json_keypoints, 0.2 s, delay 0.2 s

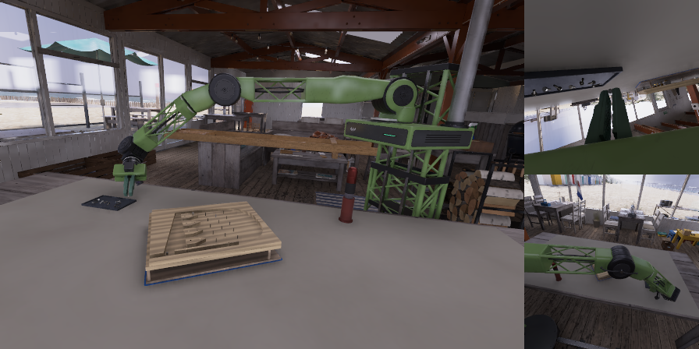R 1093 -116 31, 3 83 -55, -100 4 0, 6. Base. Camera 946 877 379, -34 -90 -26, -94 33 5
{"arm": {"points": [1089.7, -215.9, 97.6, 1106.2, -116.5, 31.2, 1080.5, -115.6, 31.2]}, "base": [0.0, 0.0, 0.000]}

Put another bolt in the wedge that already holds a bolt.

{"arm": {"points": [1059.4, -159.8, 149.1, 1076.5, -77.5, 62.8, 1056.7, -75.2, 63.5]}, "base": [-0.2, 0.1, 0.000]}
